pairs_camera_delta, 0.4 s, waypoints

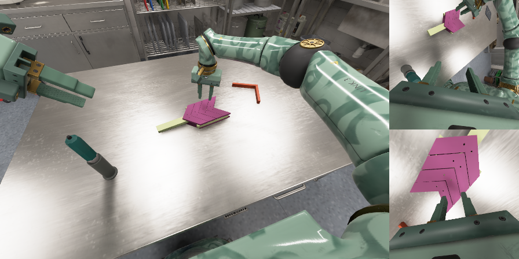R 46 -145 650, 0 63 78, -97 -19 16, 34. L -229 -67 303, 67 28 69, 74 -16 -65, 60. Base. Head -18 52. Camera 497, 0 -62 -79

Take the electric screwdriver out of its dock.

R: position x=+0 y=+0 z=+0 | L: position x=-14 y=+27 z=+21 rotation rx=+0.3 ry=-13.4 rz=+32.0 | base forward=+0 left=+0 turn_left=+0.0 | head pan=+0.1 tilt=+0.0
